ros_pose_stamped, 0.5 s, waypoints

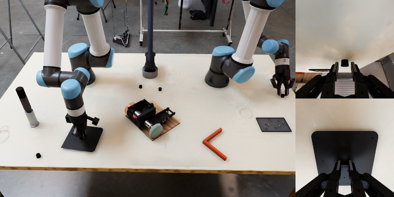R 546 -315 37, 0 0 -100, 99 -15 0, 17. L 195 772 29, 71 0 -71, 0 100 0, 32. Camera 1334 13 937, -76 -2 -65, -2 100 0
right_pose: {position: {x: 0.5462, y: -0.3154, z: 0.0366}, orientation: {x: -0.759, y: -0.651, z: 0.000, w: 0.001}}
right_gripper: {position: 0.0174}
left_pose: {position: {x: 0.1948, y: 0.7721, z: 0.0285}, orientation: {x: -0.001, y: 0.924, z: 0.002, w: 0.383}}
left_gripper: {position: 0.0319}

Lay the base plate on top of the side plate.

right_pose: {position: {x: 0.5463, y: -0.3155, z: 0.0366}, orientation: {x: -0.759, y: -0.651, z: 0.000, w: 0.000}}
right_gripper: {position: 0.0000}
left_pose: {position: {x: 0.1950, y: 0.7721, z: 0.0250}, orientation: {x: -0.001, y: 0.923, z: 0.002, w: 0.384}}
